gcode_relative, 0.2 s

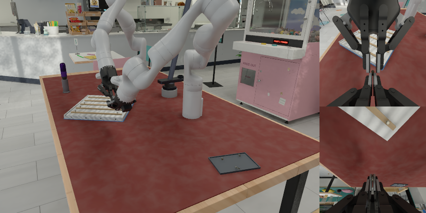R 436 273 134, 0 64 -77, -100 0 0, 12. L 437 313 110, 0 -76 -64, -100 0 0, 2. Camera 730 1251 489, -44 -82 -36, -88 47 0

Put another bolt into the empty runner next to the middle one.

T1 G91 G1 X0.2 Y3.8 Z-2.0
T2 G91 G1 X0.0 Y0.0 Z0.0 A0.0 B0.0 C0.0 S0.0
